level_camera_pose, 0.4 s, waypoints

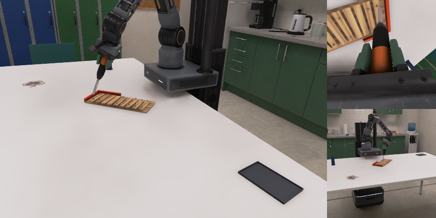R -253 269 1075, -34 91 25, -89 -40 23, 33. Base. Camera 469, 1 41 91, 100 -3 0
R437567519466591525411460523033 B500500500

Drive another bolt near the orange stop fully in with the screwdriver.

R421563522503599515404499528000
